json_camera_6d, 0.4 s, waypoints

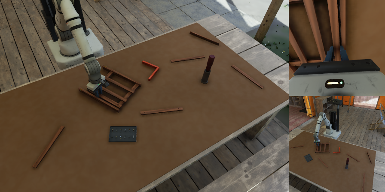R -276 -13 1350, -1 62 78, -54 66 -53, 20. Base. Camera 1849, 1 -62 -78
{"arm": {"position": [-0.276, -0.013, 1.350], "rotation": [0.845, 0.423, -0.328, -0.535, 0.658, -0.530], "gripper": 0.020}, "base": [0.000, 0.000, 0.000]}

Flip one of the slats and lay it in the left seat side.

{"arm": {"position": [-0.276, -0.013, 1.349], "rotation": [0.841, 0.431, -0.326, -0.540, 0.659, -0.524], "gripper": 0.034}, "base": [0.000, 0.000, 0.000]}
